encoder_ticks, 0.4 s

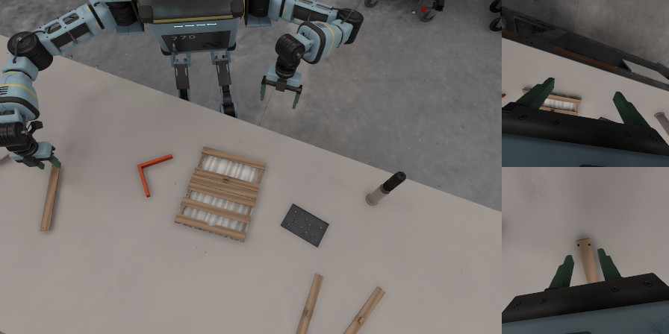R joints 111 66 -81 67 -93 87 3, 541 -569 814, 0 0 -100, 3 100 0, 46. L joints 116 65 -71 128 89 -93 38, 442 269 927, 18 -8 -98, 42 91 0, 110. Torso joints 337. Base. Camera 1105 26 1811, -42 10 -90, 15 99 5
3306,2801,1123,2813,988,3035,2079,46,3370,2786,1239,3505,3063,991,2476,110,337,0,0,2048

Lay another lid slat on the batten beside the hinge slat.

3297,2797,1120,2808,983,3024,2079,46,3371,2786,1240,3505,3063,990,2476,110,336,0,0,2048
